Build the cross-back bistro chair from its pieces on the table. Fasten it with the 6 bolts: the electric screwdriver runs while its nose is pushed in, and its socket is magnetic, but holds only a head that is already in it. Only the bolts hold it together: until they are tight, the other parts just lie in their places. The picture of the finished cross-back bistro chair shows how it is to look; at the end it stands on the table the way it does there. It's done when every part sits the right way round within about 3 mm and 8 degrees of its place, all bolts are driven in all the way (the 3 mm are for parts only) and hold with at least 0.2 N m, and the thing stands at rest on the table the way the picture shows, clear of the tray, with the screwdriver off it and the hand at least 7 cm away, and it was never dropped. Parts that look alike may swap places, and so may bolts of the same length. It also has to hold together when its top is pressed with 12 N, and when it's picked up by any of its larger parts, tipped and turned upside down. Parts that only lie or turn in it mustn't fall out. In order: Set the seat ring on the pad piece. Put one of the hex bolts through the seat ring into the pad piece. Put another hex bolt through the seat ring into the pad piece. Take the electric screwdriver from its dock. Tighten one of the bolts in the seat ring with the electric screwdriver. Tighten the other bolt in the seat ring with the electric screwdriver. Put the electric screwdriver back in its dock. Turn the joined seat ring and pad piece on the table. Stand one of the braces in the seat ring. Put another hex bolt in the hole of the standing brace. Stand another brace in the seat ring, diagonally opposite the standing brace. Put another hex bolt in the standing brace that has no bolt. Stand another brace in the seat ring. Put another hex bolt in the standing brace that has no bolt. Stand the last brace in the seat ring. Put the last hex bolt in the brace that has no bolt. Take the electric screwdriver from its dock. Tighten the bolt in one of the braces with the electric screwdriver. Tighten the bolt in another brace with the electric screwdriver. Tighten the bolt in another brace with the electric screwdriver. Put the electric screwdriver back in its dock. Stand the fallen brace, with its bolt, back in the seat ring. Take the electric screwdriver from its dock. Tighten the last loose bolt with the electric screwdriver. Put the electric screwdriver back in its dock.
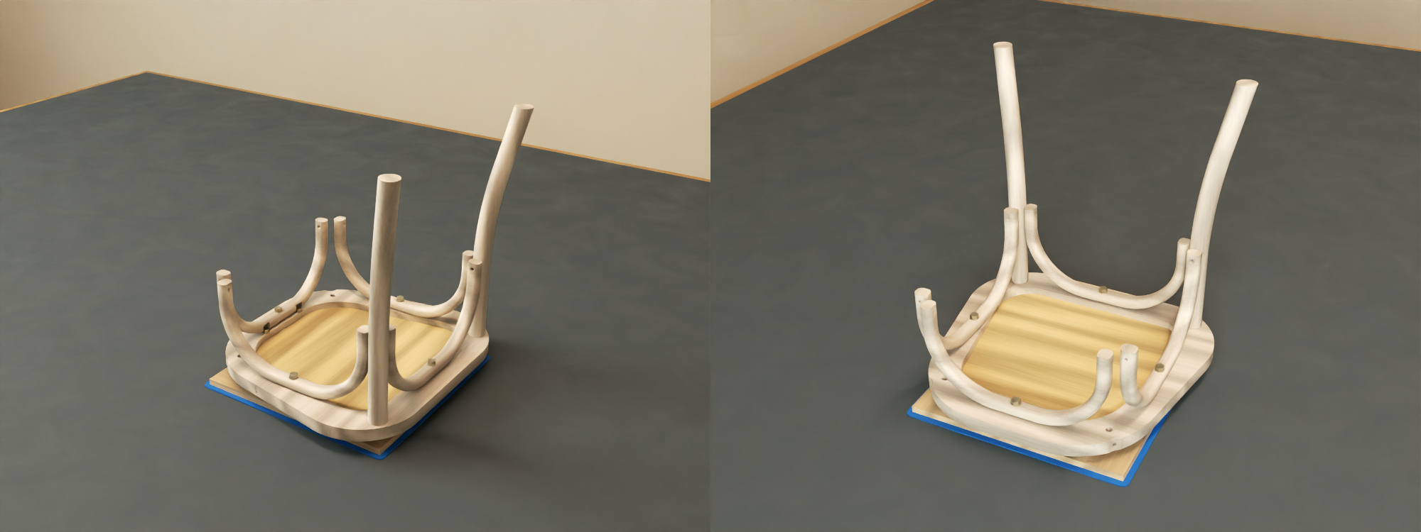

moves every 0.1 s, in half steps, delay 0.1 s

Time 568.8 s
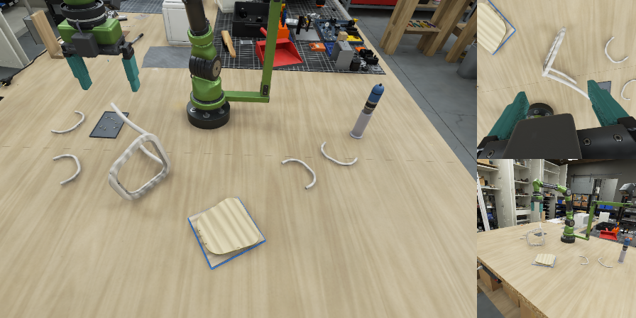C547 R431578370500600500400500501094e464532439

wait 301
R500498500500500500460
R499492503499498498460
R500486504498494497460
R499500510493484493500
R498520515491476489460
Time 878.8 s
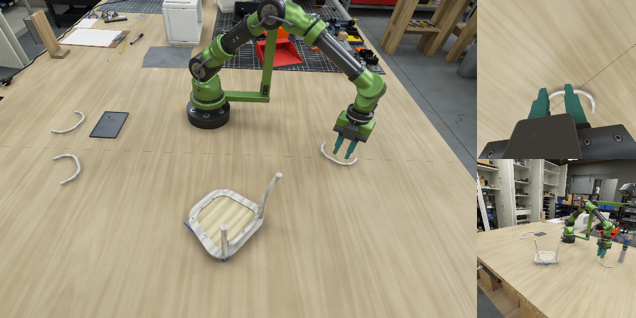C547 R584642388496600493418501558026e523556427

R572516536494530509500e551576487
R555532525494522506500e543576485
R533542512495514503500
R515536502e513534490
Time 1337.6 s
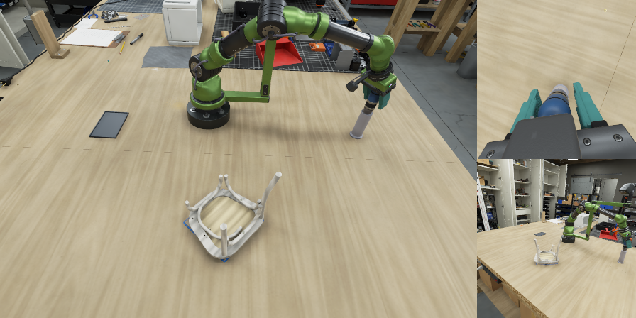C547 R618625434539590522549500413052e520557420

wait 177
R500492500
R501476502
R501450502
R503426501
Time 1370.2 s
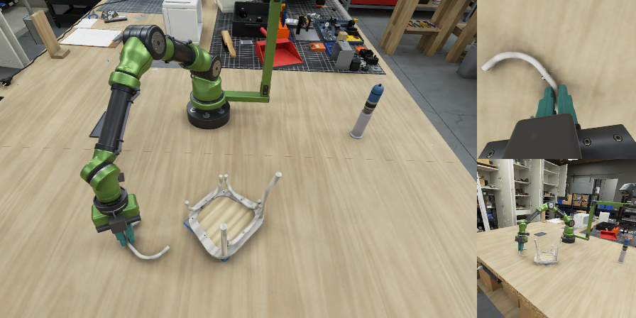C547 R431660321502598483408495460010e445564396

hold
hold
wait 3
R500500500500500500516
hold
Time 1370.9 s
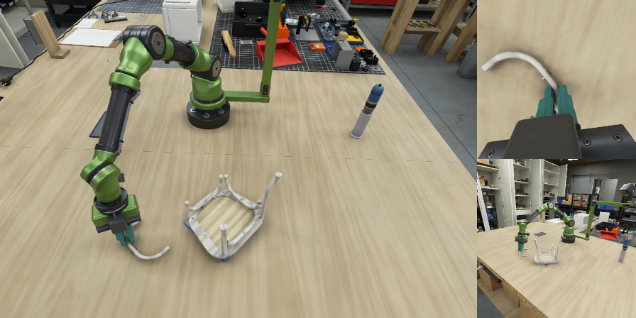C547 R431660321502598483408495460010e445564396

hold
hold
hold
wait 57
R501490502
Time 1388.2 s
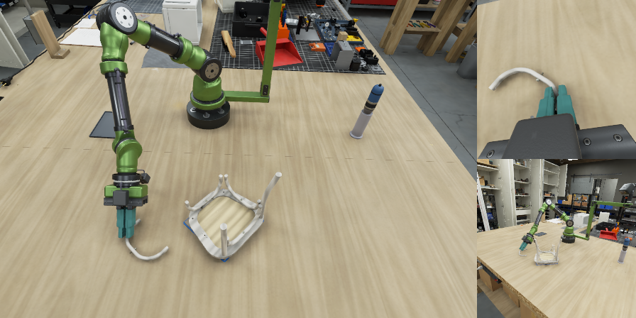C547 R429659323500570429400500500008e424561416

R504460500501500497500
R510446501504498491500
R518448503508498483500
R529470501512496474500
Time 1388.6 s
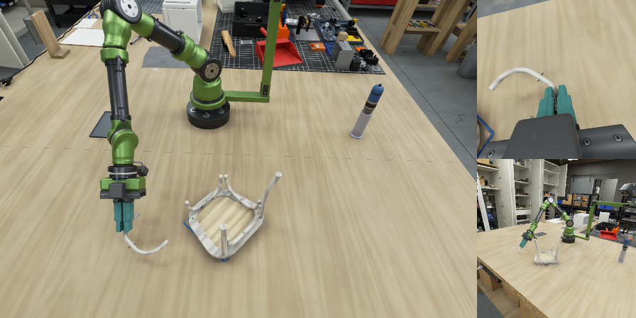C547 R431649323504572430400504499008e427555419

R538490500515494467500
R539496502516494464500
R537496503518496465500
R535496504519496467500
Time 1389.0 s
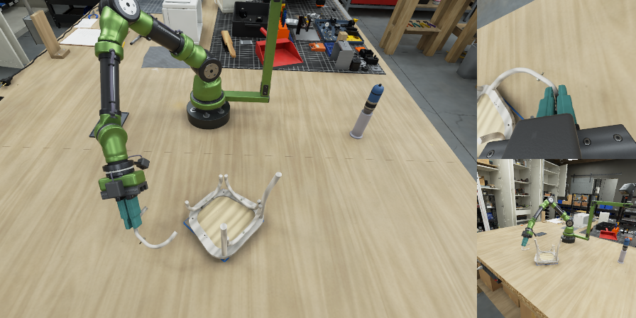C547 R438646324524576439404528498008e426555421

R535496504522496467500
R534496505523496469500
R535498504524496471500
R536496506525496473500
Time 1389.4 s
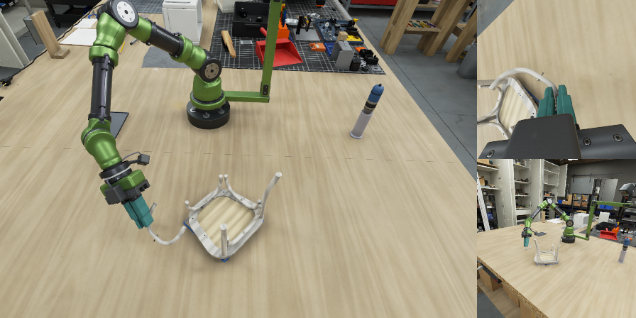C547 R446646325544577454414550502008e425559418

R535496507528496473500
R534494505529496475500
R534496505530494477500
R534494505530494477500
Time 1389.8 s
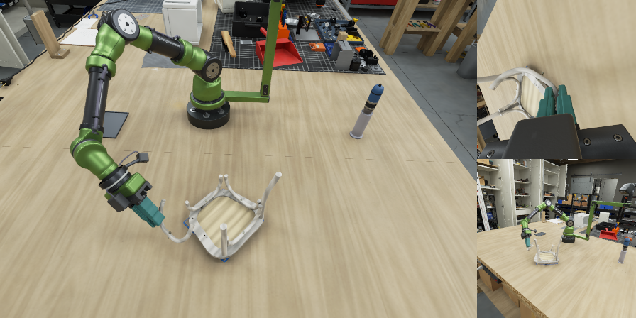C547 R453644326560575472425565512008e426563411

R532494506531496478500
R533492508532494480500
R531494509533494482500
R530494507534494483500
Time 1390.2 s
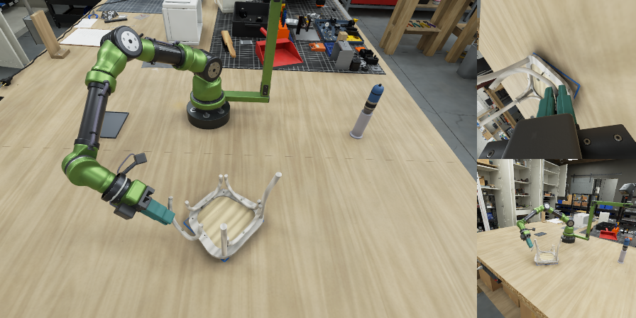C547 R460643328572569492435571526008e428570403

R531494504535492485500
R532492506535492488500
R530496507533494489500
R526510505528494492500
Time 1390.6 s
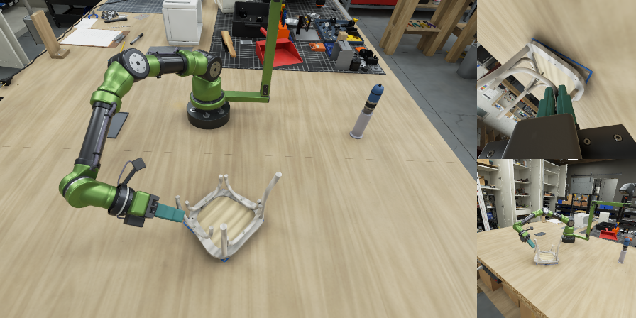C547 R467641329578561513440569541008e432579395

R521522503520494495500
R511528503
R503526501
R499518498
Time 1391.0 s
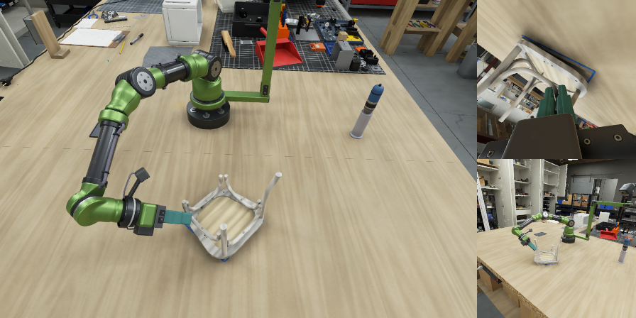C547 R470646330580556523441565548008e436587389

hold
R500502500
hold
hold
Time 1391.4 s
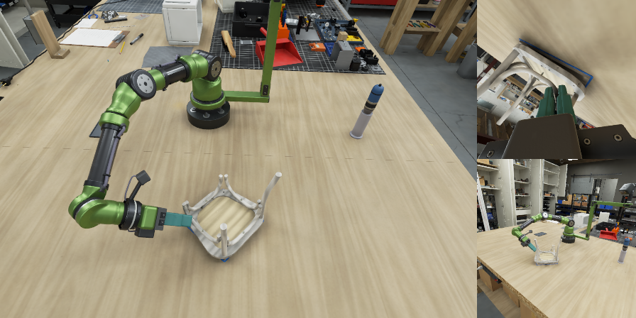C547 R470648329580556522441565547008e436589389

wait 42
R500502500
R503506501
R504508500499500498500
R506506501
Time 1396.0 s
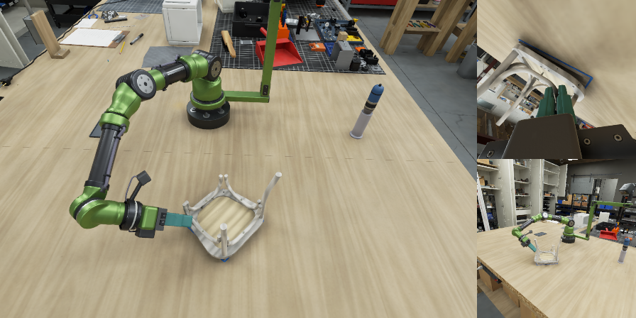C547 R471649330580556522441565547008e436589389

R504506500499502498500
hold
R500504500
R500506500
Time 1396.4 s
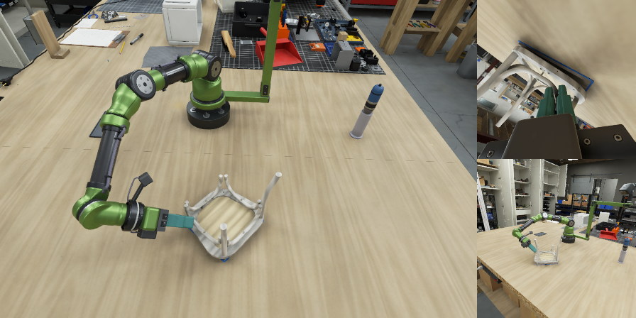C547 R471650329581555521442566547008e436589389

R500508500
R499508498
R497506499
R500504500
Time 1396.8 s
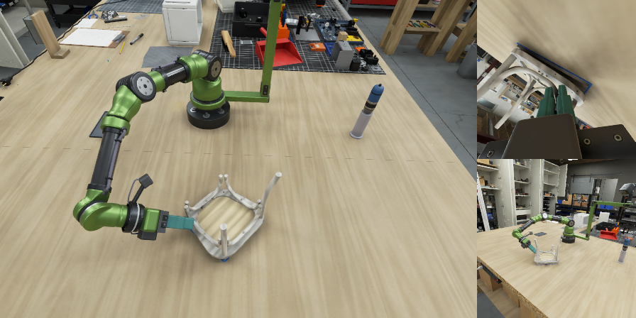C547 R471651329581555521442566547008e436590389

R500504500
R500504500
R500504500
hold
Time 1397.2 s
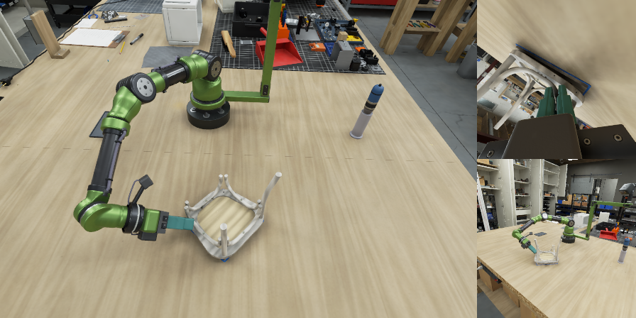C547 R471652329581555521442566547008e436591388

hold
R500502500
hold
hold
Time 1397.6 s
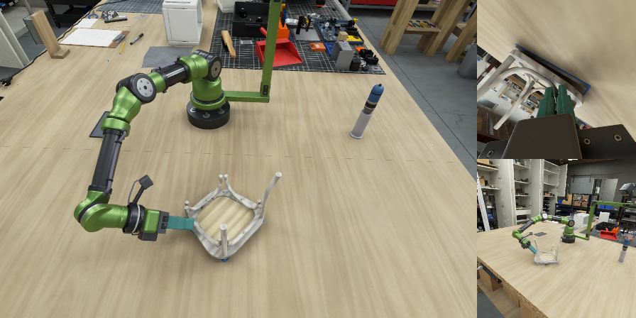C547 R471652329581555521442566547008e436591388

hold
hold
hold
hold
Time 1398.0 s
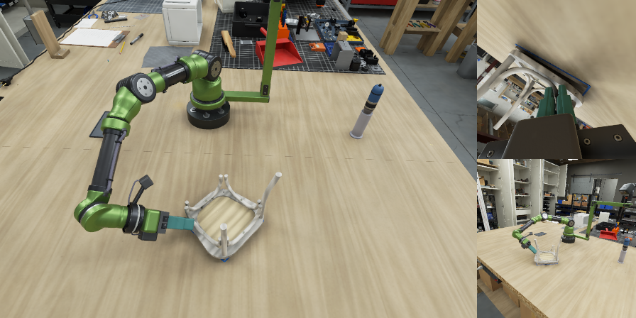C547 R471652329581555521442566547008e436591388

hold
hold
hold
hold
hold
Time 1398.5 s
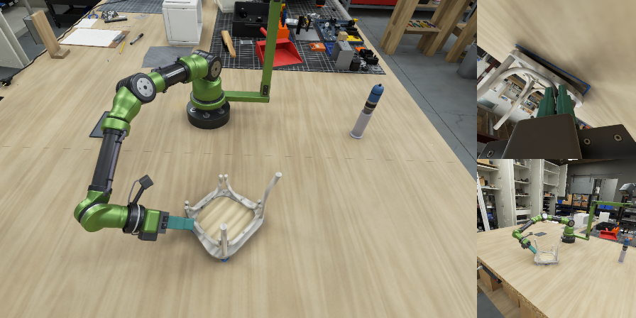C547 R471652329581555521442566547008e436591388

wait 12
R500500500
R500500500500500500514
R500500500500500500512
hold
hold
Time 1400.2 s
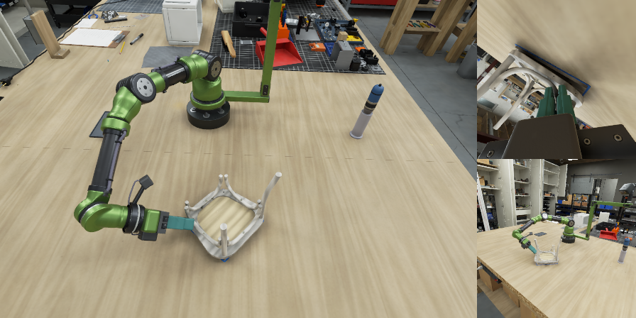C547 R471652329581555521442566547008e436591388

hold
hold
R499500498
R498500497
